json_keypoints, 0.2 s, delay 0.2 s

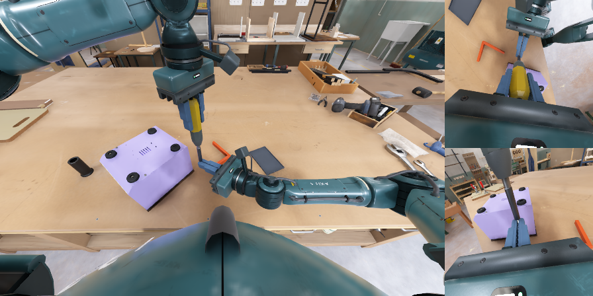R 392 59 182, 55 82 -19, 83 -56 -1, 2. L 398 67 340, 0 1 -100, -83 56 1, 29. Base. Head 0 46. Camera 110 0 546, 69 0 -72, 0 -100 0
{"right": {"points": [326.6, -38.7, 205.2, 383.2, 65.3, 182.4, 401.2, 53.1, 182.2]}, "left": {"points": [398.7, 66.0, 459.7, 378.0, 80.5, 339.9, 418.8, 52.8, 339.6]}, "base": [0.0, 0.0, 0.000], "head": [0.001, 0.803]}

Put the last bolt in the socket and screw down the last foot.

{"right": {"points": [326.3, -38.3, 205.7, 383.4, 65.3, 183.2, 400.0, 54.2, 183.0]}, "left": {"points": [395.2, 68.7, 459.7, 387.1, 74.6, 339.7, 403.7, 63.3, 339.7]}, "base": [0.0, 0.1, 0.000], "head": [0.002, 0.801]}
